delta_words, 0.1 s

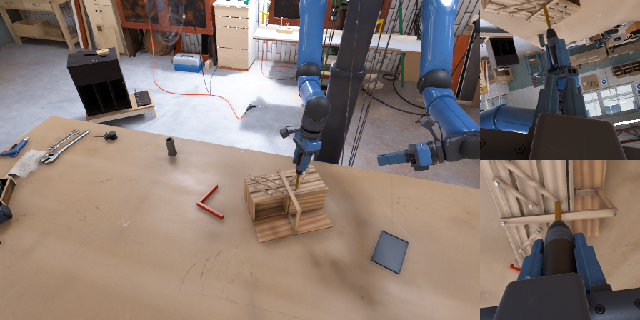R 205 691 753, -13 99 -5, 33 0 -94, 33. L 427 589 655, -84 47 28, -48 -40 -78, 10. Base. Camera 948, -1 67 75, 100 1 0

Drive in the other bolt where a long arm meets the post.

R down 3 tipaway 0 close 33 L near 1 open 1 B500500500
